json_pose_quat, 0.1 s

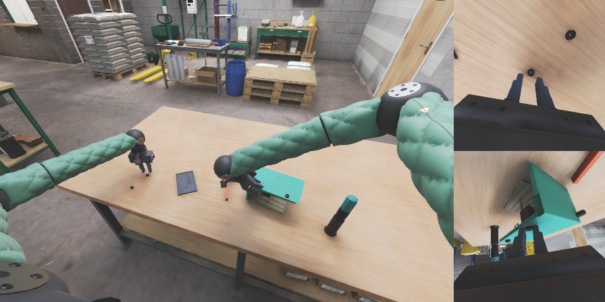R 695 70 136, 42 -58 -70, 81 59 -1, 15. L 697 669 34, 0 0 -100, -32 95 0, 26. Base. Camera 144 35 754, 74 24 -63, 31 -95 0
{"right": {"position": [0.695, 0.070, 0.136], "rotation": [0.343, 0.416, 0.823, -0.177], "gripper": 0.015}, "left": {"position": [0.697, 0.669, 0.034], "rotation": [0.003, 0.163, -0.987, 0.002], "gripper": 0.026}, "base": [0.000, 0.000, 0.000]}

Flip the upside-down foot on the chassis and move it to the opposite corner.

{"right": {"rotation": [0.342, 0.416, 0.824, -0.177], "gripper": 0.013}}
